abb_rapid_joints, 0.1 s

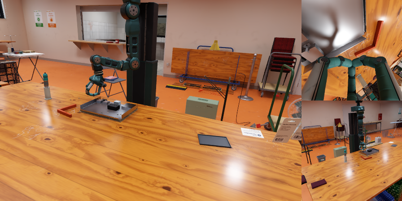R joints 35 -10 114 5 -112 12, 328 -173 84, 40 -35 -85, 56 -63 53, 0, tips 0 -8 136, 8 5 136, -8 4 135. Torso joints 753. Base. Camera 1257 692 494, -86 -38 -34, -41 91 5
MoveAbsJ [35.3,-9.7,114.2,5.2,-111.7,12.3], vmax, fine, tool0;
g_MoveTo 0.3;
Set_thumb [0.0,-7.5,135.6];
Set_index [7.9,4.6,135.9];
Set_middle [-7.5,4.3,135.2];
Set_torso [753.0];
Set_base [0.0,0.0,0.0];

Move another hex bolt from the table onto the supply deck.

MoveAbsJ [30.6,-11.4,115.6,-2.0,-111.5,-1.9], vmax, fine, tool0;
g_MoveTo 0.0;
Set_thumb [0.0,-6.1,134.4];
Set_index [2.9,1.6,132.9];
Set_middle [-5.5,2.8,133.4];
Set_base [0.1,0.0,0.0];
